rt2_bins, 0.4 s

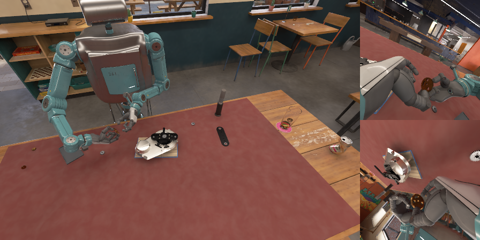R 425 -78 141, -32 88 35, -12 32 -94, 22, tips 17 21 107, 17 72 108, 6 45 63. L 420 -58 148, 32 -87 -38, -94 -35 0, 33, tips 15 -14 109, 16 -80 110, 6 -44 74. Base. Camera 1122 76 850, -67 21 -71, 29 96 1

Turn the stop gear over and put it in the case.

0 128 128 128 128 128 128 236 128 128 129 128 128 128 128 128 128 128 128 128 128 128 128 168 128 128 128 128 128 128 128 128 128 128 128 128
